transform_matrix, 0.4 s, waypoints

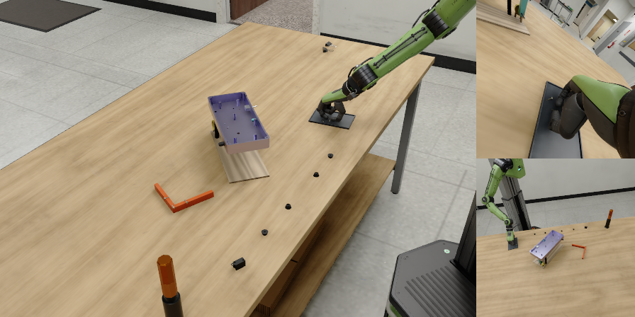R 289 -518 1, 0 0 -100, 50 -87 0, 3, tips 17 34 107, 18 61 108, 6 43 74, -10 40 66. Base. Camera 1150 780 937, -29 -76 -58, -92 38 -4
matrix: 0.868 0.497 0.005 0.289 0.497 -0.868 0.001 -0.518 0.004 0.002 -1.000 0.001; gripper: 0.003; thumb: 0.017 0.034 0.107; index: 0.018 0.061 0.108; middle: 0.006 0.043 0.074; ring: -0.010 0.040 0.066
base: 0.000 0.000 0.000

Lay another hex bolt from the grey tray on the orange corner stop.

matrix: 0.864 0.504 0.004 0.289 0.504 -0.864 0.002 -0.517 0.005 0.000 -1.000 -0.004; gripper: 0.004; index: 0.018 0.060 0.108
